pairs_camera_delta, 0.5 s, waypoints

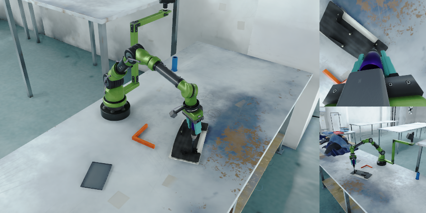R 158 98 1354, 17 74 65, 52 49 -70, 42. Camera 1005, 3 -82 -56

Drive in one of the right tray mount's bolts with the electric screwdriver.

position x=+0 y=+5 z=+3 rotation rx=+0.0 ry=+0.1 rz=-0.2 grip=-10
